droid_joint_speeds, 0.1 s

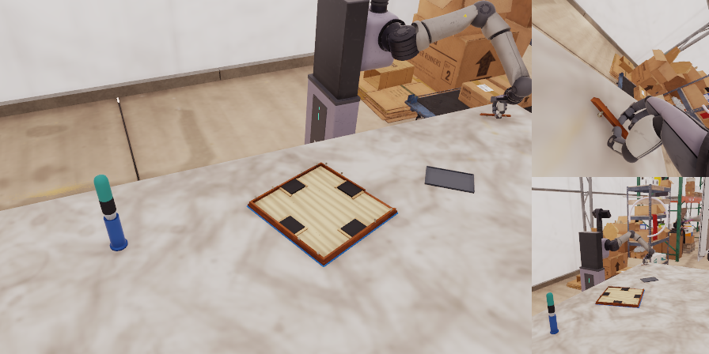R joints 113 7 -50 95 -98 82 23, 413 -347 7, 1 0 -100, 42 91 0, 0, tips 15 31 90, 15 49 91, 6 38 53, -8 36 47. Torso joints 665. Base. Camera -943 -1497 914, 27 74 -61, 94 -35 0

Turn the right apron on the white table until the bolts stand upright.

[-0.11, -0.03, 0.03, -0.35, -0.30, 0.21, -0.18, 0.99, 0.000, 0.000, 0.000, 0.000, 0.000, 0.000, 0.000, 0.000, 0.000, 0.000, 0.000, 0.000, 0.000, 0.000, 0.000, 0.00]
